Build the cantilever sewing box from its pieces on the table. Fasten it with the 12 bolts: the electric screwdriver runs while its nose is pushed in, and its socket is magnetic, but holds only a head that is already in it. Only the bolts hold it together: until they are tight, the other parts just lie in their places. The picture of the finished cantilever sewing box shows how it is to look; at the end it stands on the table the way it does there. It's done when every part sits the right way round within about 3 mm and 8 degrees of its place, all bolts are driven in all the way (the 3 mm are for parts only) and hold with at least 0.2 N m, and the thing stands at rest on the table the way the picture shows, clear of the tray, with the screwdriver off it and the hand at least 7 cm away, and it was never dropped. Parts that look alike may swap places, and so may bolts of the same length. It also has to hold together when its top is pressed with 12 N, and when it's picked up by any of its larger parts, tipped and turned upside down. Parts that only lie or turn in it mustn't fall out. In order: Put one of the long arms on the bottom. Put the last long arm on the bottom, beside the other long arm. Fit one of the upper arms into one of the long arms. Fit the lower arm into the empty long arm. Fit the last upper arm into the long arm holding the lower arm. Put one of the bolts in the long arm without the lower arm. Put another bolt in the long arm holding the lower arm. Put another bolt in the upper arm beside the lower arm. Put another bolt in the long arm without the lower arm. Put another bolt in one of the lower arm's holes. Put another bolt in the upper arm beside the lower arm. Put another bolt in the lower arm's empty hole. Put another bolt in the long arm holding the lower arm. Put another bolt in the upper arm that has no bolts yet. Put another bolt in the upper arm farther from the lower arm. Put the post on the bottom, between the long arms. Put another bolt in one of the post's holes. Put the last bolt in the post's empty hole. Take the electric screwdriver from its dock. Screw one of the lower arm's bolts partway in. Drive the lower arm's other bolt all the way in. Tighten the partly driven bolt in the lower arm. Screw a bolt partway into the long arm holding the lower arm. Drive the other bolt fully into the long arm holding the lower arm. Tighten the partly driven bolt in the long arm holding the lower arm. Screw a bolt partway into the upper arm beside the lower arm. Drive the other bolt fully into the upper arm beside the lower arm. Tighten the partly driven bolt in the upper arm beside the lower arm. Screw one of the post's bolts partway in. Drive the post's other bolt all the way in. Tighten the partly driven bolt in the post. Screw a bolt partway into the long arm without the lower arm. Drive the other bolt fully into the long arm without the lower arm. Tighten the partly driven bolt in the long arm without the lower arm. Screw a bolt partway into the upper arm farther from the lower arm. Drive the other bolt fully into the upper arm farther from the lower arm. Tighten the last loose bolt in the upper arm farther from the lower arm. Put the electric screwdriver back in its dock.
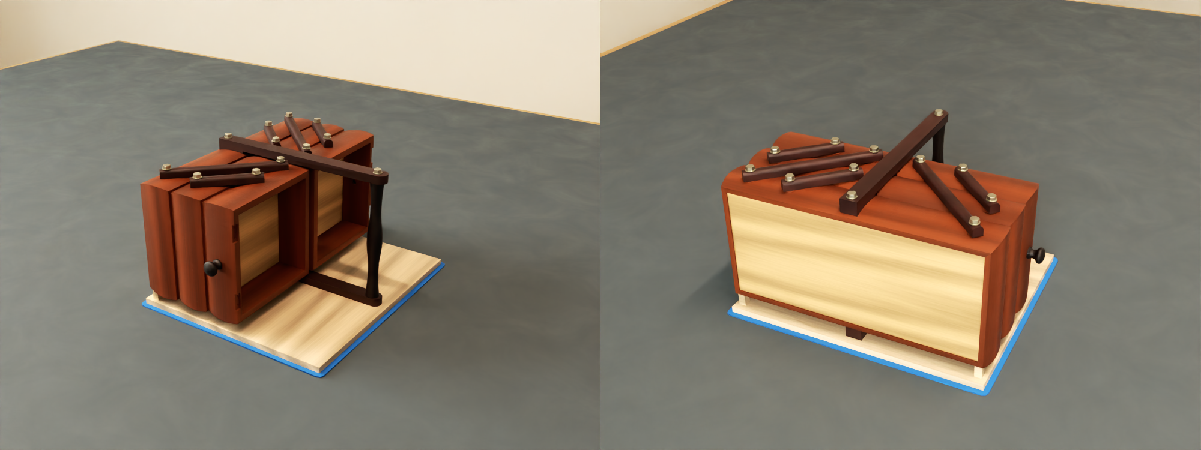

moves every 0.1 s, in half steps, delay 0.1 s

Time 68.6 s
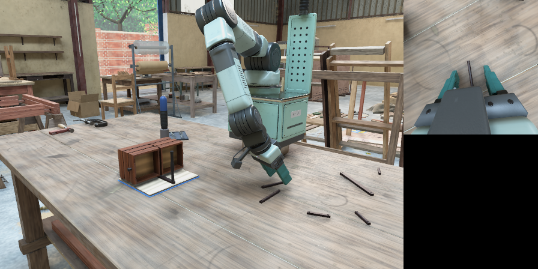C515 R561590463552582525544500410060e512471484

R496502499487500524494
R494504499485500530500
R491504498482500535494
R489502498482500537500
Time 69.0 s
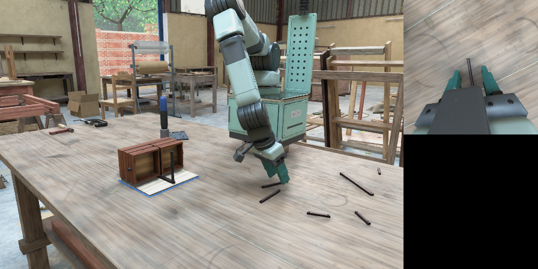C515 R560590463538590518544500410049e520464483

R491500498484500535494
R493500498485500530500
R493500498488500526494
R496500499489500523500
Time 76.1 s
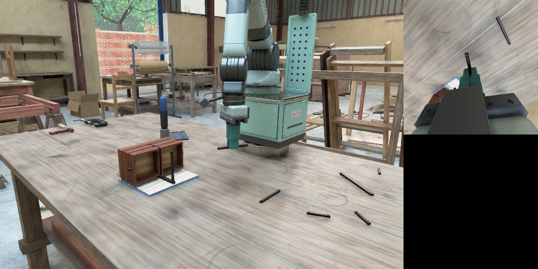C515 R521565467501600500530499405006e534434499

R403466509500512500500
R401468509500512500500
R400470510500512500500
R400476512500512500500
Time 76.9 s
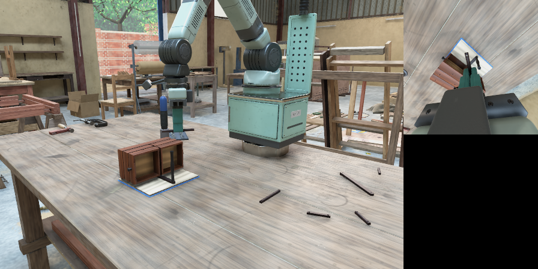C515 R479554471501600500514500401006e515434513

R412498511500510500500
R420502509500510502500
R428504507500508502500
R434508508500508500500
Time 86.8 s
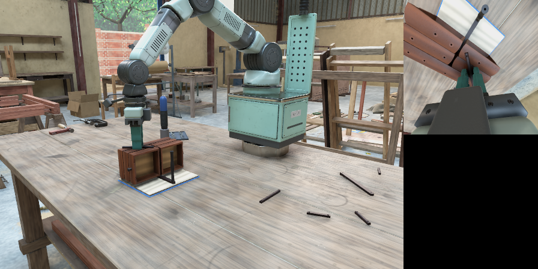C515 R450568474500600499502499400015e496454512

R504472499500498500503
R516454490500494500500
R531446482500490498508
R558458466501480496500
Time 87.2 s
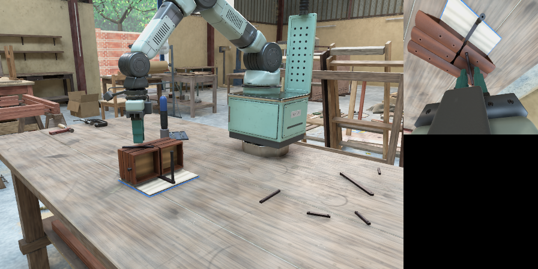C515 R452561473500600499505499400025e499450512

R583472451502472493507
R598488446502468491500
R598496447502468489508
R603500450503468489500
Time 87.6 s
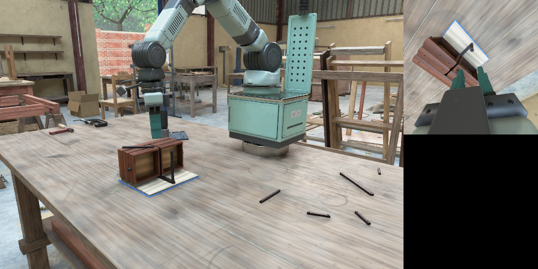C515 R469556463506600501525499403040e505444510

R602502455505472486508e529500468
R607508458507472486500
R604514463506474484507
R607518466508474484500
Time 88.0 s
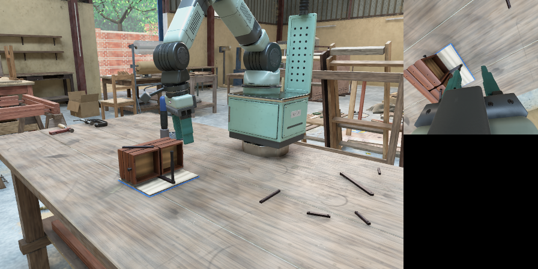C515 R491557454514599507545500411055e511444504

R602522471510478483504
R607528474512480483500
R605532477512482483500
R604534479512482483500
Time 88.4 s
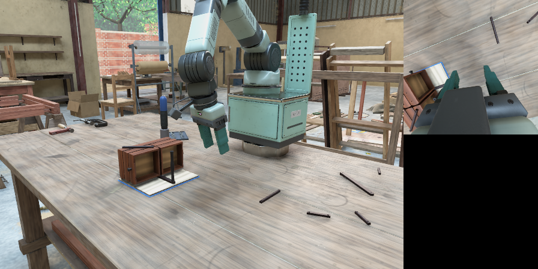C515 R514562448524595518558500419060e515449496

R601536482512484483500e523546451
R598540487514486482500
R590542491514490482500
R583542492513492485500
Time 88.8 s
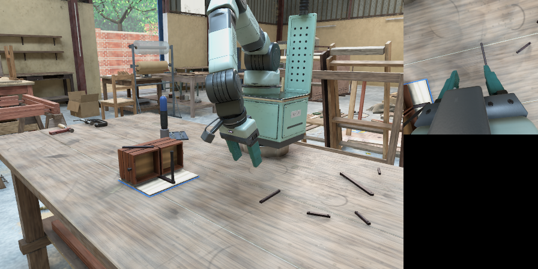C515 R534570444533590530567500426060e520459486

R575540494513494487500
R559540496510496489500
R547540499508498492500
R533542498505498495500
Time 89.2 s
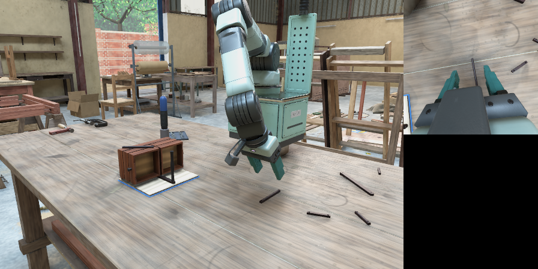C515 R549579443540583539570500429060e523470478

R516542498503498495500
R504538499
R502530500
R500520500
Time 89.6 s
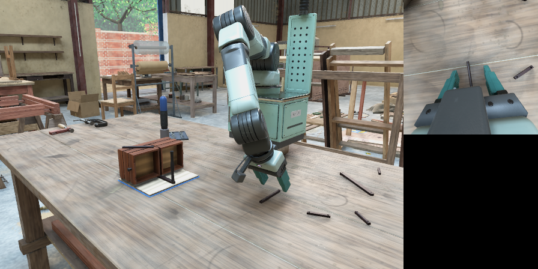C515 R552587443541581541571499430060e524479475

R498514500
R498508500
hold
hold
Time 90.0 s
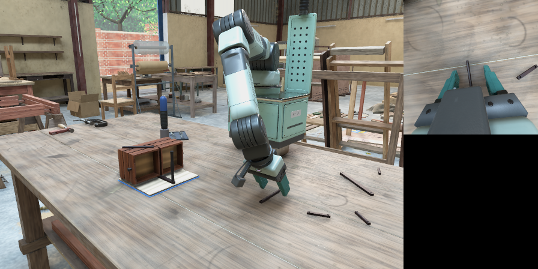C515 R552590443541581541571499429060e524482474

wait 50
R500500498499500502496
R498502499495500505500
R498502499488500511494
R496502499480500519494e522450505
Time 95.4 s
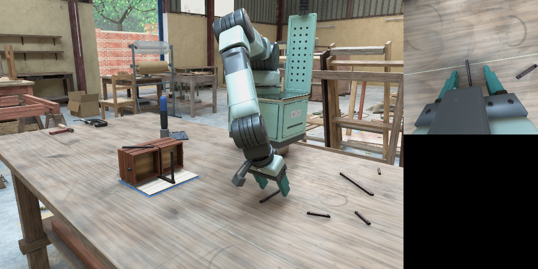C515 R552590443540583540571500429056e524481474

R493502498473500525500
R491502498472500527494
R489502498472500529500
R491502498474500527494
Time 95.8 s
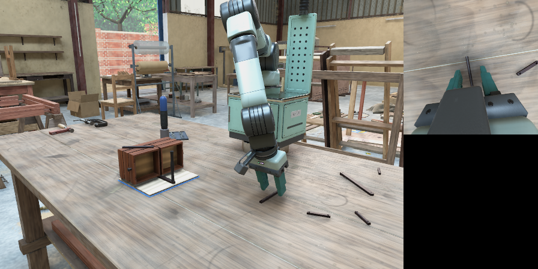C515 R551590443526594524571499429044e529469476

R493502498477500524500
R493500498480500519494
R495500497481498517500
R496504499487500513494
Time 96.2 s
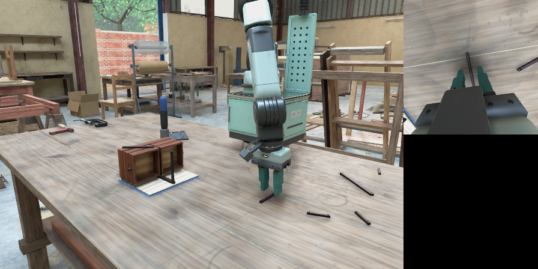C515 R549591442508599508571499429032e540461476

R498508499490500511500
R498508499495500505494
R498510500499500502500
hold
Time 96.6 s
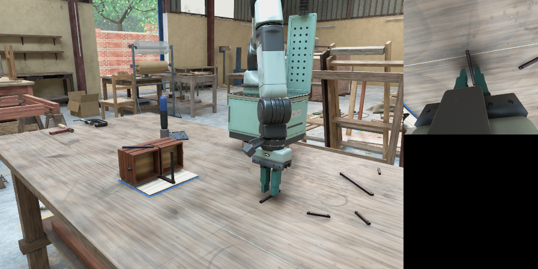C515 R548592442501600500571499430020e546459475

hold
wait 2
R500500500500500500503
hold
hold
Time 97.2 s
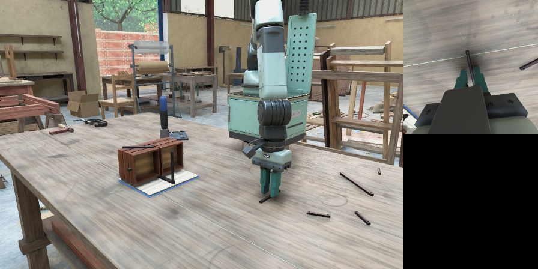C515 R548593442501600500571500430021e547460475

R500500500500500500495
hold
hold
hold
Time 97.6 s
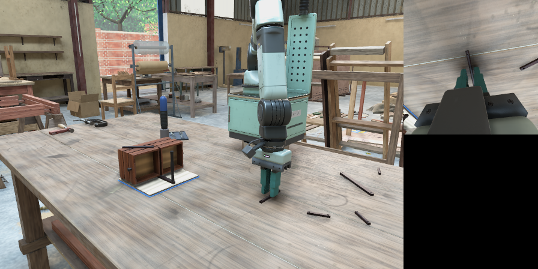C515 R548593442501600500571500430018e547460475

R502506500
R502512500
R502512500
R500510500
hold
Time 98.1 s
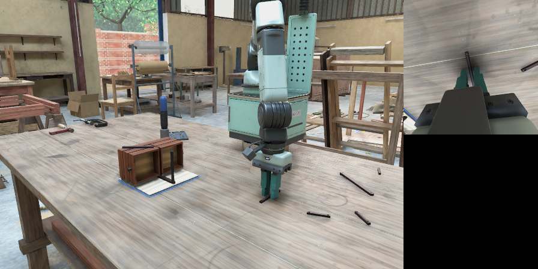C515 R548595442501600500571500430018e547461474

hold
R500500500500500500494
hold
hold
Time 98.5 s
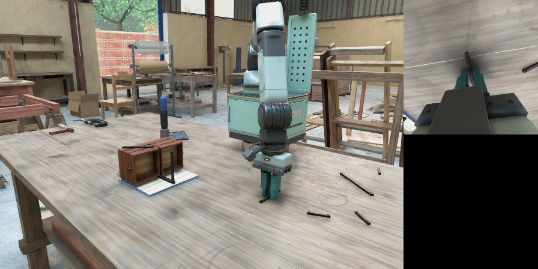C515 R548595442501600500571500430016e547462474

R500500500500500500496
hold
R500500500500500500497
hold
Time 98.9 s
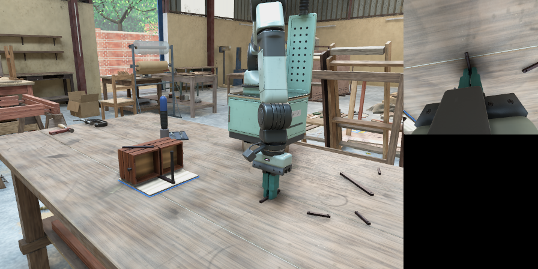C515 R548595442501600500571500430007e547462474

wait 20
R500494500
R500482500
R496464501500502500500
R489448505500508500500
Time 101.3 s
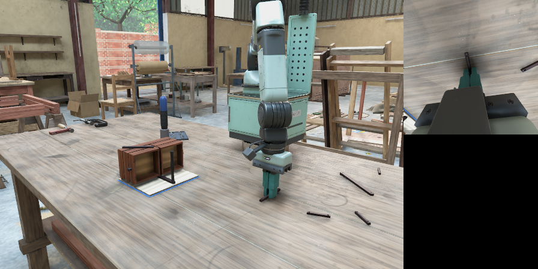C515 R548594442501600500571500430006e547460475

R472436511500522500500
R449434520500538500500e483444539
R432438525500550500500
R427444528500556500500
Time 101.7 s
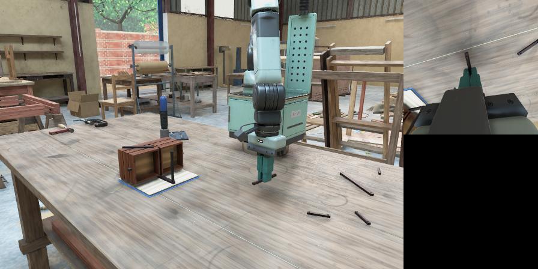C515 R542581444500600500559500420006e544450481

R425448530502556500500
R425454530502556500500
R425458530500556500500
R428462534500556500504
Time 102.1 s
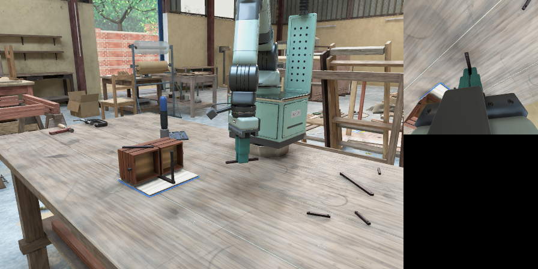C515 R527570450501600500523500403007e538441490

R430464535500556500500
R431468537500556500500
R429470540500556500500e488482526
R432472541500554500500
